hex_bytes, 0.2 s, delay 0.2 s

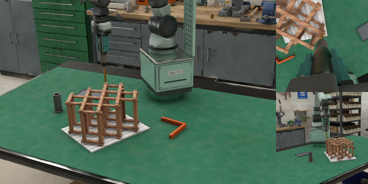R -181 549 1797, 0 100 -1, -61 1 79, 34. Camera 896, -1 40 92, 100 3 0

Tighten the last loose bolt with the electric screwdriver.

A007F27FB7E9812801FFF
